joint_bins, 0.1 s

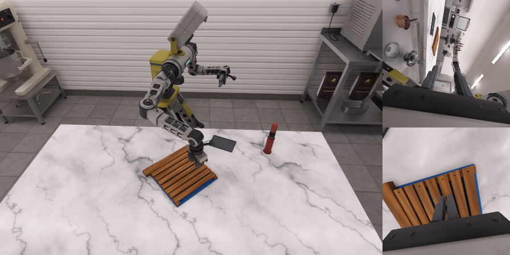R joints 44 86 -53 74 -85 79 -67, 365 -584 62, 4 8 -100, 80 -60 -1, 6. L joints -10 33 5 115 123 -81 -166, 309 142 140, 0 -100 1, 0 1 100, 40. Torso joints 341. Base. Camera 585 -1324 987, -25 72 -65, 95 31 -1

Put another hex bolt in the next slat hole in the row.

129 126 128 121 113 135 130 0 128 128 128 128 128 128 128 93 128 128 128 128
